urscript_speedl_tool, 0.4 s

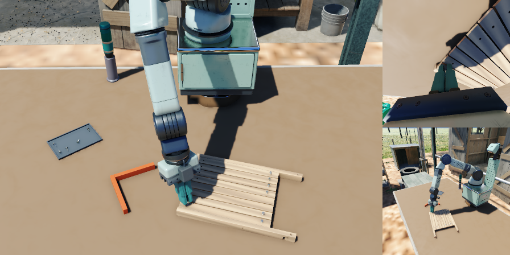R -20 873 690, 15 96 -25, 84 0 54, 6. Camera 915, 0 67 74, 100 0 0

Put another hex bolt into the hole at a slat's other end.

speedl(in_tool([0.004, -0.001, 0.003, 0.00, 0.00, 0.00]), a=5)
rq_move(255)
